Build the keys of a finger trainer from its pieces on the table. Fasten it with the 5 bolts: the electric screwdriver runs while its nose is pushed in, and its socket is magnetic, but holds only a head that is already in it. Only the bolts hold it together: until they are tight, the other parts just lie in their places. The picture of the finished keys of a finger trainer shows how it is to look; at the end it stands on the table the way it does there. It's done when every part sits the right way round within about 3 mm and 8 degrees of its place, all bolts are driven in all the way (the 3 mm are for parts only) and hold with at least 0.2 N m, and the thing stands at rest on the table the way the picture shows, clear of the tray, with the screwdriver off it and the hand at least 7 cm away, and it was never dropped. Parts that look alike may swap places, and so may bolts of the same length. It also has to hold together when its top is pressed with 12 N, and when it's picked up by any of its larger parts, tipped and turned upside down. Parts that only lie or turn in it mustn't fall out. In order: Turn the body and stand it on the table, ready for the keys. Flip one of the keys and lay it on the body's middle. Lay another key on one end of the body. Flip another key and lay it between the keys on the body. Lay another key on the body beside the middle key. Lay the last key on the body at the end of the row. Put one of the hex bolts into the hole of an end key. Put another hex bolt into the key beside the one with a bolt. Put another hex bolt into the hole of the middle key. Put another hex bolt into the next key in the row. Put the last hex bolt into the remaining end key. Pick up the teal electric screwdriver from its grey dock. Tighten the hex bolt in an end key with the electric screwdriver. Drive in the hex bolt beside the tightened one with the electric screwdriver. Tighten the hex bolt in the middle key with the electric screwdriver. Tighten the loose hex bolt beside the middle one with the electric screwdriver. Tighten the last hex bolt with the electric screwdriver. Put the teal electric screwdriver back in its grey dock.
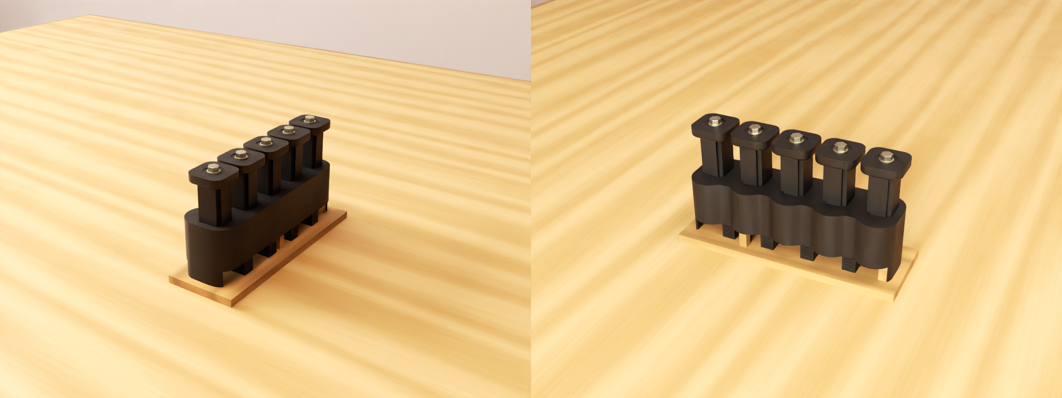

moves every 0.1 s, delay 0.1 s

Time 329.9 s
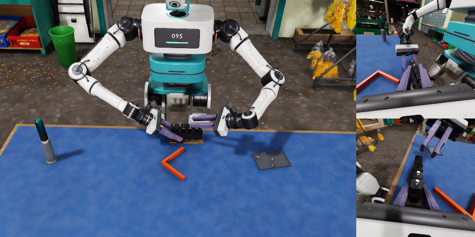C540 R504766538584555501501500400041e386703572 L517739533416540536524468592024e609707575

L545496483520481471500
L545500483519479472500
L548502483518477471500
L549501482517474471500
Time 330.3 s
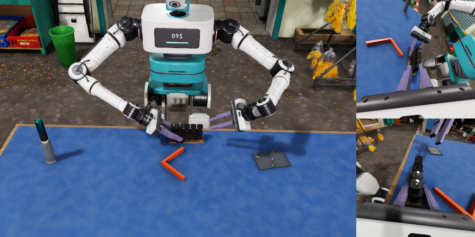C540 R504766538584555501501500400041e386703572 L538737526429563530478439576024e616694575

L549500481515471472500
L547502482513470474500
L544506484510471475500
L540515486508470476500
